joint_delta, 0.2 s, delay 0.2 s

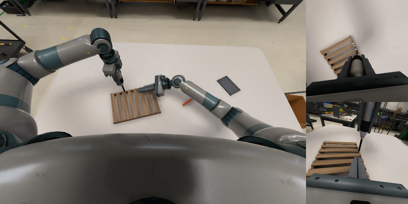R joints 28 25 -55 100 -98 46 -53, 495 96 68, 2 90 -44, 100 -1 3, 2. L joints 62 44 -71 120 -108 99 -21, 506 211 156, 0 0 -100, 100 -4 0, 36. Torso joints 766. Base. Camera 115 2 709, 42 1 -91, 2 -100 0

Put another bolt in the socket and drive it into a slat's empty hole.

R477418492417522454441502 L496501499499497496498465 B500500500
